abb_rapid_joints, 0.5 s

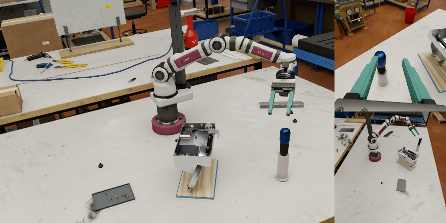R joints -46 57 53 -92 99 -98, 524 239 246, 62 -63 -48, -73 -68 -6, 50. Camera 1382 -471 818, -85 29 -45, 37 92 -10
MoveAbsJ [-46.3,56.6,53.4,-92.4,98.5,-97.7], vmax, fine, tool0;
g_MoveTo 50.0;

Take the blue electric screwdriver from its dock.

MoveAbsJ [-47.4,60.7,54.8,-87.1,88.9,-95.5], vmax, fine, tool0;
